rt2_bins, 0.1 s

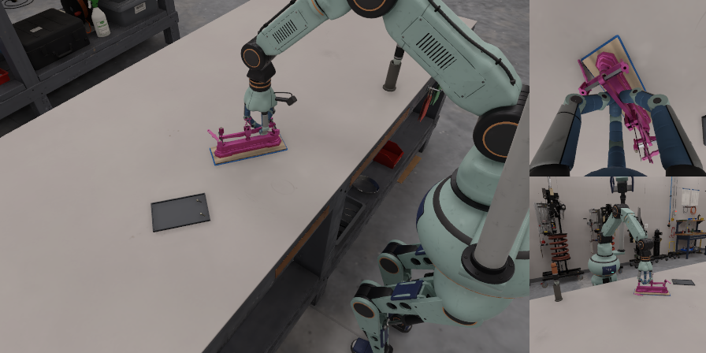R 555 51 69, 0 0 -100, 10 99 0, 1, tips 0 -10 143, 9 5 143, -5 -1 140. Base. Camera -14 779 836, 42 -55 -73, -80 -60 -1

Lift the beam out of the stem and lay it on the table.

0 128 128 128 128 128 128 215 128 128 128 128 128 128 128 128 128 128 128 128
